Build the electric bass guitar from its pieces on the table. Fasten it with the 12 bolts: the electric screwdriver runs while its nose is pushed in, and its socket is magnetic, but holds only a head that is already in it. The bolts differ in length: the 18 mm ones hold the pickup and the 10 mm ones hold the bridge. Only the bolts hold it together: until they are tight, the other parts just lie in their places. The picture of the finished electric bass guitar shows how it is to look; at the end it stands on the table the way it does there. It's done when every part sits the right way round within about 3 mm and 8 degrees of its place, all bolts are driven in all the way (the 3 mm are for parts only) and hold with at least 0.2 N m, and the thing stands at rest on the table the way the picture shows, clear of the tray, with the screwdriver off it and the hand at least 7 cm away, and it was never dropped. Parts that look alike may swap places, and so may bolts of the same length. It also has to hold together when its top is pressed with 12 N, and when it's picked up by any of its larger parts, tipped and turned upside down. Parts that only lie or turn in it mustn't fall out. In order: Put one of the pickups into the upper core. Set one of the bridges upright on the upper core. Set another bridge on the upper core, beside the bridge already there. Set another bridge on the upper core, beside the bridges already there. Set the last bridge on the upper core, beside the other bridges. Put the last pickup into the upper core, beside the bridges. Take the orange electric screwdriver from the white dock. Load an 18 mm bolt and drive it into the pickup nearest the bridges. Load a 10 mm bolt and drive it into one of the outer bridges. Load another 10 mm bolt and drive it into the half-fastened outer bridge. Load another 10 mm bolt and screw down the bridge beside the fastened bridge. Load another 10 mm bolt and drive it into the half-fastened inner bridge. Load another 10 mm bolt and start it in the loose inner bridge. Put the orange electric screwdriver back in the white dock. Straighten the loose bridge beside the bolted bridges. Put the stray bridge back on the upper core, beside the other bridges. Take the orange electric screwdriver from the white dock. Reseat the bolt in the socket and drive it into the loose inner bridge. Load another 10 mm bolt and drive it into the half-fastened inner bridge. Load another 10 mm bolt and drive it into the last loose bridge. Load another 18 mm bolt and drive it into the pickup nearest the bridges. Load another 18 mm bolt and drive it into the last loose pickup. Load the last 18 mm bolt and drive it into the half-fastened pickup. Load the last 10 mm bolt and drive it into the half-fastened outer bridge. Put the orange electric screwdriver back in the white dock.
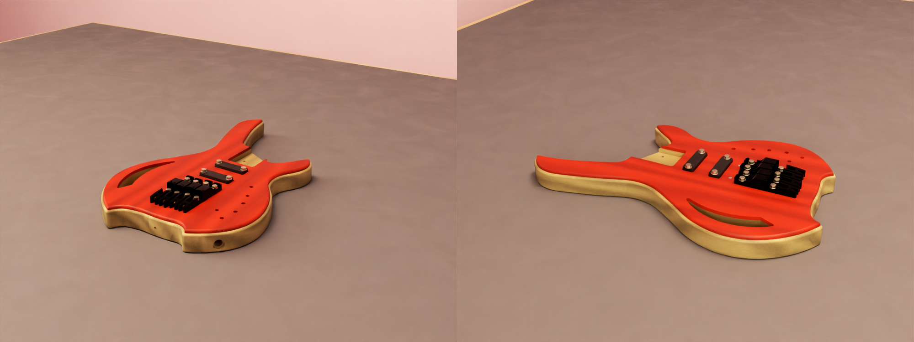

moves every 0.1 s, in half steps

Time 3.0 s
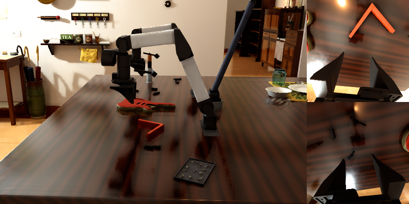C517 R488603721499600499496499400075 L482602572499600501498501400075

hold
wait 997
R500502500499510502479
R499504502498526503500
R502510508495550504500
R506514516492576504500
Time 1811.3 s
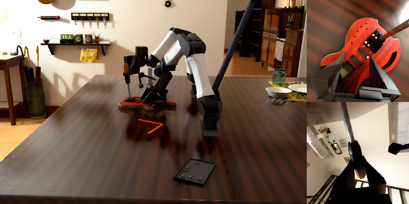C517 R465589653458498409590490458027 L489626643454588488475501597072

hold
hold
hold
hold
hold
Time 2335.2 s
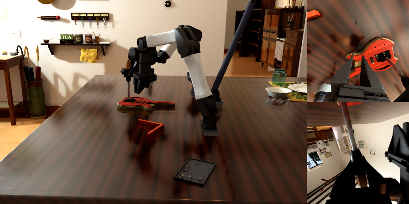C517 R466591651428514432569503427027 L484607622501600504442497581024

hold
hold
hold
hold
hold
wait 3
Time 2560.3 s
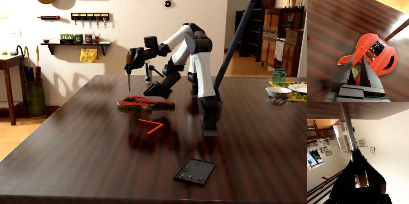C517 R466581651427514434567504426027 L492614637431571484476499597024

hold
hold
hold
hold
hold
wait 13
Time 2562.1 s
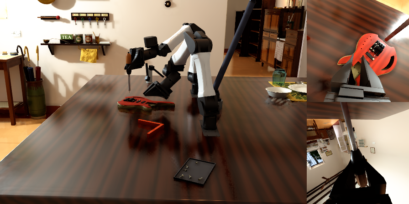C517 R466581651427514434567504426027 L492614637431571484476500597024

hold
hold
hold
hold
hold
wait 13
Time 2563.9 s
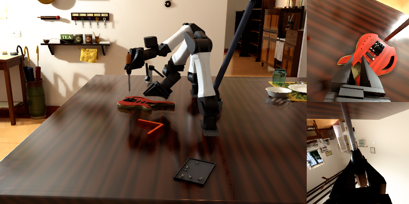C517 R466581651426514434567504426027 L492614637431571484476500597024

hold
hold
hold
hold
hold
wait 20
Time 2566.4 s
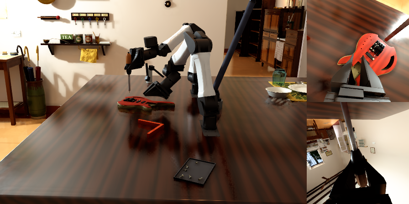C517 R466581651426514434567504426027 L492614637431571484476500597024

hold
hold
hold
hold
hold
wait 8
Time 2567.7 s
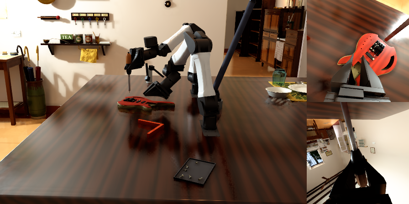C517 R466581651426514434567504426027 L492614637431571484476500597024

hold
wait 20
R491472499
R491476499
R492482502
R493490503
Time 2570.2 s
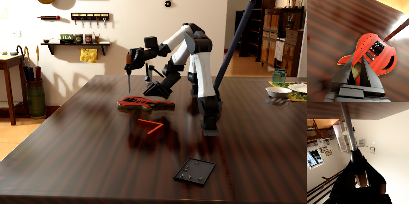C517 R466582651426514434567504426027 L492614637431571484476500597024

R493494503
R493496503
R494494501
R493490500
R493486500
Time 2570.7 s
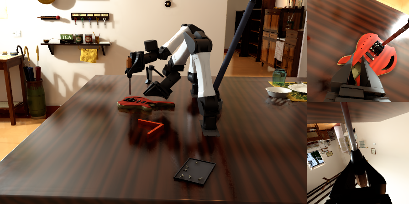C517 R467587652426515434567504426027 L492614637431571484476500597024

R491482499
R491482499
R490482498
R491482496
R491480496
